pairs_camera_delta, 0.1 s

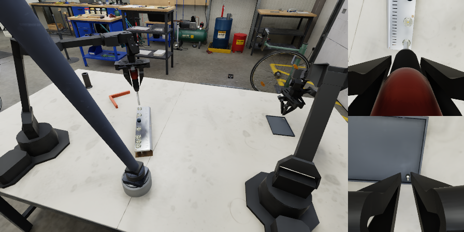R 558 -17 895, 1 79 61, 4 -61 79, 11. L -180 -153 828, 2 81 59, -99 10 -10, 35. Camera 571, 1 -80 -60

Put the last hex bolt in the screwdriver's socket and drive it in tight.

R: position x=+11 y=+9 z=+7 rotation rx=-0.5 ry=+0.3 rz=-0.5 grip=+1 | L: position x=+0 y=+0 z=+0 rotation rx=-0.1 ry=-0.1 rz=+0.1 grip=-11
